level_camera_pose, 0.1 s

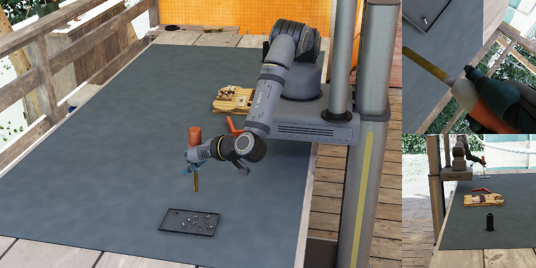R -54 667 1204, -28 27 92, -94 11 -32, 0, tips 57 79 65, 17 27 69, 4 21 57. Base. Camera 831, -2 46 89, 100 4 0
R486667551472527592406511468000t500500500i500500500m500500500 B500500500

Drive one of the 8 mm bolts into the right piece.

R481669537456533583414511450000t497501502i500499492m501504493
